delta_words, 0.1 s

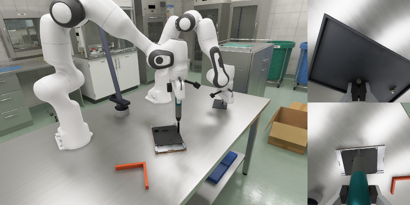R 102 361 841, 0 100 0, 3 0 -100, 31. L 480 570 1213, 0 100 0, -10 0 99, 2. Camera 585, -2 41 91, 100 5 0

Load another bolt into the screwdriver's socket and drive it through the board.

R up 1 tipaway 0 close 31 L right 0 tipaway 0 close 2
